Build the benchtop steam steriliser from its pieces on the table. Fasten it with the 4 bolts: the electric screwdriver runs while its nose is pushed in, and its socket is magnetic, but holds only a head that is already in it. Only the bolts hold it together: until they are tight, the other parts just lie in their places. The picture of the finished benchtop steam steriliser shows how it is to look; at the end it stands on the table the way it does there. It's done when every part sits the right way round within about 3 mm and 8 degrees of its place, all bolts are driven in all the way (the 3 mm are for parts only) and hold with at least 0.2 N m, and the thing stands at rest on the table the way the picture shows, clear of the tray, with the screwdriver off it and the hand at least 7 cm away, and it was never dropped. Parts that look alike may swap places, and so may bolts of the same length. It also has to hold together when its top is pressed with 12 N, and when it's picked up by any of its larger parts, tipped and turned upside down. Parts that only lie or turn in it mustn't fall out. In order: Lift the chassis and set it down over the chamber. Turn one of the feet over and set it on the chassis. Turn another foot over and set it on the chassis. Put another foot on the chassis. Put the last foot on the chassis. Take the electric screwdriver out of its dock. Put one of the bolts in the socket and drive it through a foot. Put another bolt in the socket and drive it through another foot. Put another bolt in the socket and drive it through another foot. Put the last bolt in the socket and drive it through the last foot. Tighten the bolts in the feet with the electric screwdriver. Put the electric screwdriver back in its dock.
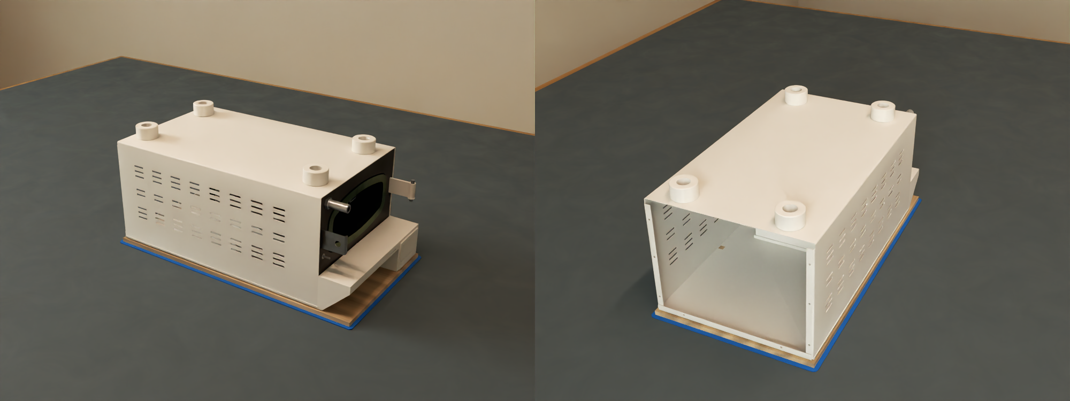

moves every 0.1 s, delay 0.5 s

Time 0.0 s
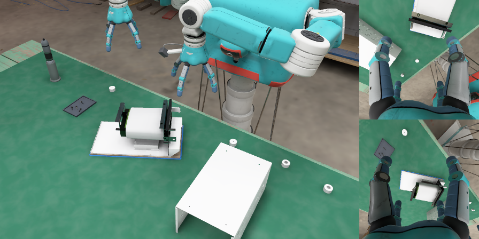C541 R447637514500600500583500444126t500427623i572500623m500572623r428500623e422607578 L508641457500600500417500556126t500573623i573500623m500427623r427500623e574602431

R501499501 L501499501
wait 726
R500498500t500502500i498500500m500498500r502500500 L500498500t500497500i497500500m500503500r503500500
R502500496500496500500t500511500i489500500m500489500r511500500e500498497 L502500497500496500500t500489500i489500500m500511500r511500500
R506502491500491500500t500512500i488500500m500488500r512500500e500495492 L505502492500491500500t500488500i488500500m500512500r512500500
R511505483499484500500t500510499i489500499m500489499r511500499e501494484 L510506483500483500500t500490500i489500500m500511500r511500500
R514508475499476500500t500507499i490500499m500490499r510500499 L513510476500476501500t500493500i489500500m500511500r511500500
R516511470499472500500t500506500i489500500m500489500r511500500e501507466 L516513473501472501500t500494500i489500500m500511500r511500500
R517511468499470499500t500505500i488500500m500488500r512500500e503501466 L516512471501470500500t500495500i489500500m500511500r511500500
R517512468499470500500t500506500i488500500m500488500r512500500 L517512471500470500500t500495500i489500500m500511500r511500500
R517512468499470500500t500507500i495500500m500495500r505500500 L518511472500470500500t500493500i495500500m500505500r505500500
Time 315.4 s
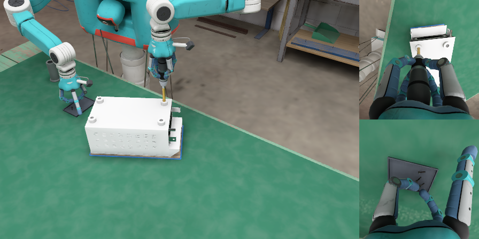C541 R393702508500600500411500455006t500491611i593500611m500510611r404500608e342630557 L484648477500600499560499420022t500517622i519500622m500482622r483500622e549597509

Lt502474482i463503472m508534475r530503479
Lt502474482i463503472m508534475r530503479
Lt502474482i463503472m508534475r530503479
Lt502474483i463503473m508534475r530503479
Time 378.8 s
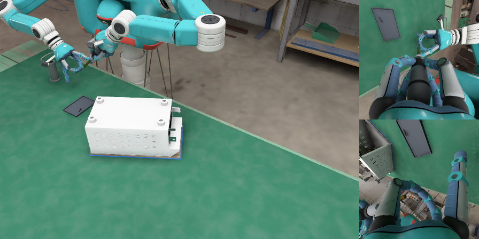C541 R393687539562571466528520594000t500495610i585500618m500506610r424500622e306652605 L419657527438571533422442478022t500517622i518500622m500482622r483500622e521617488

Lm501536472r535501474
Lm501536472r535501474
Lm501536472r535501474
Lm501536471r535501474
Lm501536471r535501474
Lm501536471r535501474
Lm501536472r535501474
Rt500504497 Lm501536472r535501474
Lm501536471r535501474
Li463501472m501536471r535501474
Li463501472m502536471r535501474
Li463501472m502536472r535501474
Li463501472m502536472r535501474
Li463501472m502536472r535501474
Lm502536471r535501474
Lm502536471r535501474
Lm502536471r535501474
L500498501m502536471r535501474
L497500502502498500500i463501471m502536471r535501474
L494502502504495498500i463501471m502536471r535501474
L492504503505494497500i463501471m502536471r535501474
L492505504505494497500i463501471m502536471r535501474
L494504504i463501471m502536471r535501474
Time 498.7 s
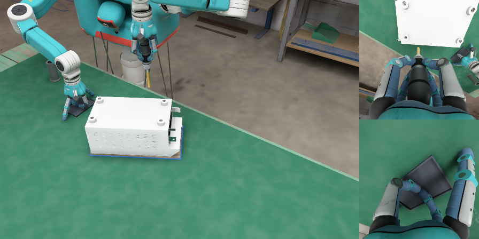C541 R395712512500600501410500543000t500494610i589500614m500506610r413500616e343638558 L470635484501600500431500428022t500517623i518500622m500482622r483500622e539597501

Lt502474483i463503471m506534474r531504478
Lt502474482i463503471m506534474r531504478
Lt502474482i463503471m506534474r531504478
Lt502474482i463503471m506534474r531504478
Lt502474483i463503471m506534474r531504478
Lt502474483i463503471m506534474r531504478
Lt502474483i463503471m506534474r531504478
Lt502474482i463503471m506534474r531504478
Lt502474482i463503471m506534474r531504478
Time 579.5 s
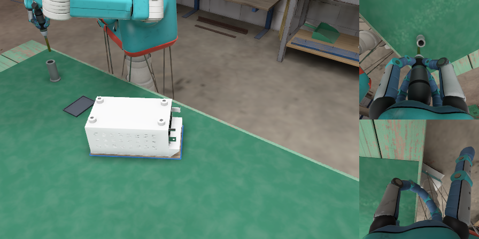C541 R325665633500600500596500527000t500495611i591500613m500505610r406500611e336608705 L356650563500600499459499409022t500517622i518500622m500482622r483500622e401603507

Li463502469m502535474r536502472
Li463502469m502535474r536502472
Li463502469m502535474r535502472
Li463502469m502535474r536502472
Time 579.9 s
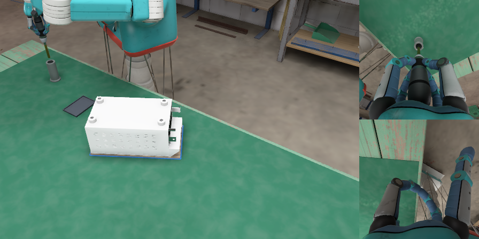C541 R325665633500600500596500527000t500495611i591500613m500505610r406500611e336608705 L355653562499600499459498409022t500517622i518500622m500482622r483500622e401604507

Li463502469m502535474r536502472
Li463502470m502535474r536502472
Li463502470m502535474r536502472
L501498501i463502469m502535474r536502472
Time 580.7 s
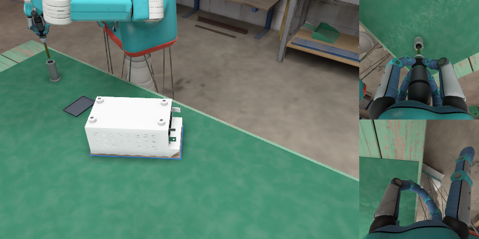C541 R325665633500600500596500527000t500495611i591500613m500505610r406500611e336608705 L355653562499600499459499409022t500517622i518500622m500482622r483500622e401604507

L501525501i463502470m502535474r536502472
L501528500i463502469m502535474r536502472
L501528501i463502469m502535474r536502472
L501525501i463502470m502535474r536502472
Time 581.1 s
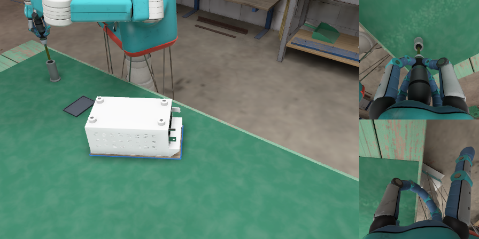C541 R325665633500600500596500527000t500495611i591500613m500505610r406500611e336608705 L355657562499600499459498409022t500517622i518500622m500482622r483500622e400607507

L501520501i463502470m502535474r536502472
L501515501i463502470m502535474r536502472
L501510500i463502469m502535474r536502472
L501507500i463502469m502535474r536502472
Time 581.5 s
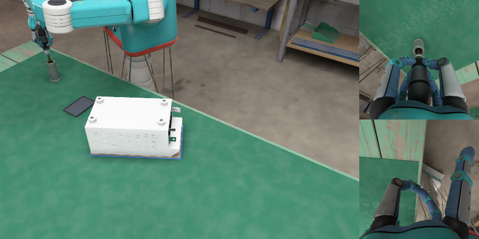C541 R325665633500600500596500527000t500495611i591500613m500505610r406500611e336608705 L355670562500600499459499409022t500517622i518500622m500482622r483500622e400614506

L501504501i463502470m502535474r536502472
L500501501i463502470m502535474r536502472
Li463502470m502535474r535502472
L501500501t500482490i473501483m502525485r526502484
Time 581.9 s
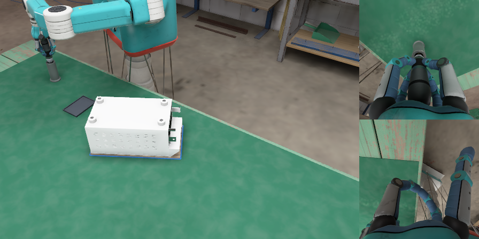C541 R325665633500600500596500527000t500495611i591500613m500505610r406500611e336608705 L355678562499600499459499409022t500517622i518500622m500482622r483500622e400618506

Lt500496498i493500497m500507497r507500497
Lt500501500i501500500m500499500r499500500
Lt500502500i502500500m500498500r498500500
Lt500503500i502500500m500497500r497500500
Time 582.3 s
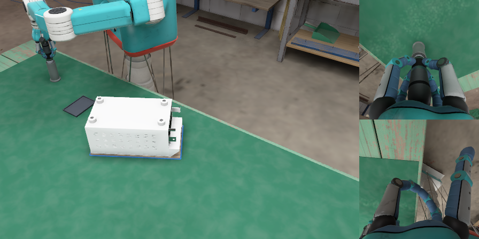C541 R325665633500600500596500527000t500495611i591500613m500505610r406500611e336608705 L355680562499600498459498409022t500517622i518500622m500482622r483500622e400619506

Lt500505500i504500500m500495500r495500500
Lt500515500i514500500m500486501r485500500
Lt500519500i518500500m500482501r482500500
Lt500514500
Lm500492500r491500500
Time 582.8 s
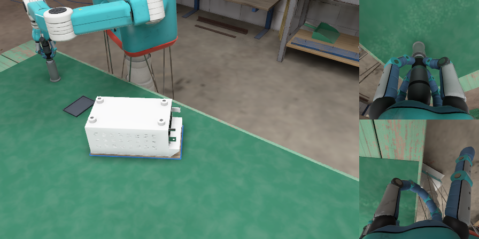C541 R325665633500600500596500527000t500495611i591500613m500505610r406500611e336608705 L355680562499600499459498409028t500520623i521500623m500479622r480500623e400619506

hold
hold
Lm500499500
hold
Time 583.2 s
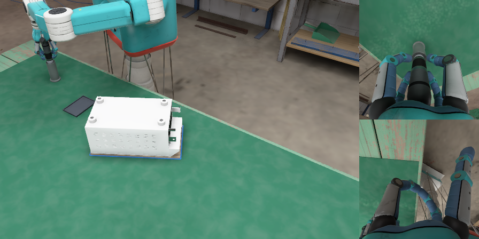C541 R325665633500600500596500527000t500495611i591500613m500505610r406500611e336608705 L355680562499600499459499409057t500536623i534500623m500466623r466500623e400619506

hold
hold
hold
hold
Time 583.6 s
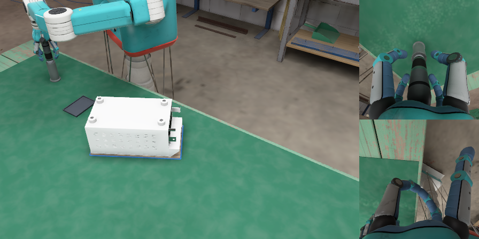C541 R325665633500600500596500527000t500495611i591500613m500505610r406500611e336608705 L355680562499600499459499409066t500540623i540500623m500461623r460500623e400619506

hold
hold
L501494500
L501489500
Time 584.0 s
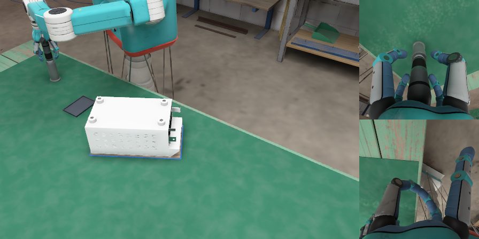C541 R325665633500600500596500527000t500495611i591500613m500505610r406500611e336608705 L355680562499600499459499409066t500540623i540500623m500460623r460500623e400619506

L500480500
L500472501
L500467501
L501465501
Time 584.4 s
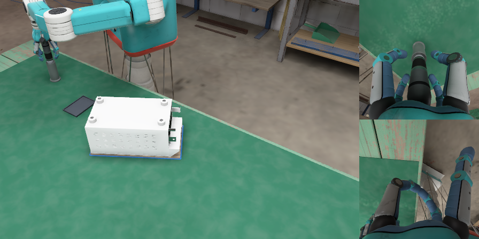C541 R325665633500600500596500527000t500495611i591500613m500505610r406500611e336608705 L355680562499600499459499409066t500540623i540500623m500460623r460500623e400619506

L501464500
L500464500
L500465500
L501467500
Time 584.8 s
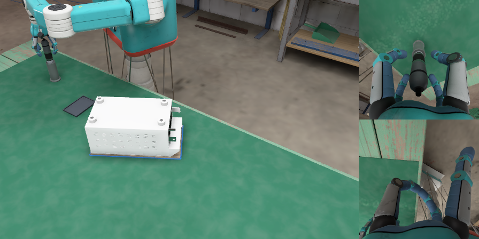C541 R325665633500600500596500527000t500495611i591500613m500505610r406500611e336608705 L355671562499600499459498409066t500540623i540500623m500460623r460500623e400613506

L501469501
L501472501501500499500
L500478500
L500485500
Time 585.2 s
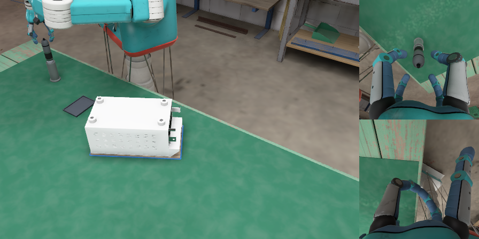C541 R325665633500600500596500527000t500495611i591500613m500505610r406500611e336608705 L355654562499600499459498409066t500540623i540500623m500460623r460500623e401605507

L501491500
hold
hold
hold
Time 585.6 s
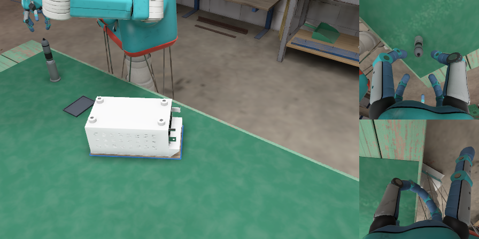C541 R325665633500600500596500527000t500495611i591500613m500505610r406500611e336608705 L355643562500600500459500409066t500540623i540500623m500460623r460500623e401599508

hold
hold
hold
hold
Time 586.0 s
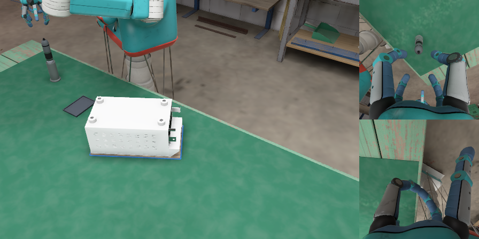C541 R325665633500600500596500527000t500495611i591500613m500505610r406500611e336608705 L355641562500600500459500409066t500540623i540500623m500460623r460500623e402598508

hold
hold
hold
hold
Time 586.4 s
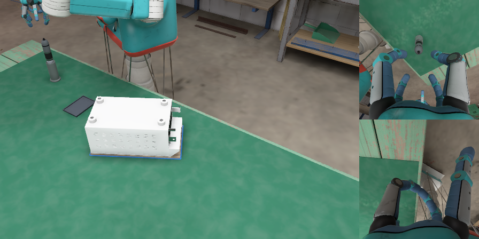C541 R325665633500600500596500527000t500495611i591500613m500505610r406500611e336608705 L355641562500600500459500409066t500540623i540500623m500460623r460500623e402598508

hold
hold
hold
hold
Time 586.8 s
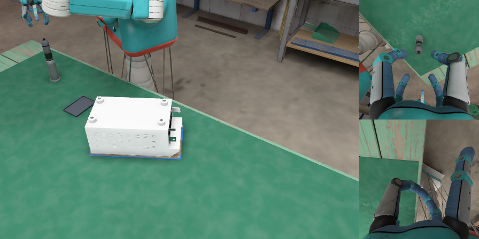C541 R325665633500600500596500527000t500495611i591500613m500505610r406500611e336608705 L355641562500600500459500409066t500540623i540500623m500460623r460500623e402598508

hold
hold
hold
hold
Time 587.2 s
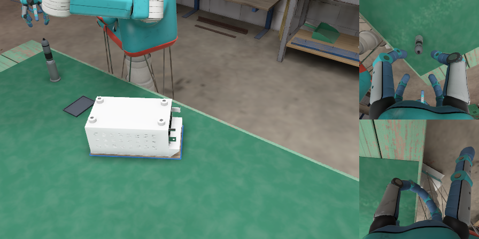C541 R325665633500600500596500527000t500495611i591500613m500505610r406500611e336608705 L355641562500600500459500409066t500540623i540500623m500460623r460500623e402598508

hold
hold
hold
hold
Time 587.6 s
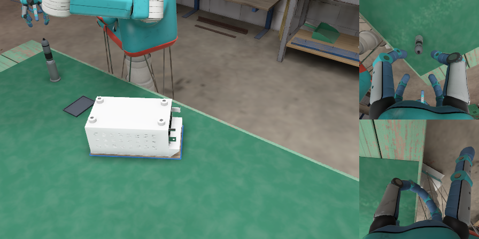C541 R325665633500600500596500527000t500495611i591500613m500505610r406500611e336608705 L355641562500600500459500409066t500540623i540500623m500460623r460500623e401598508

hold
hold
hold
hold
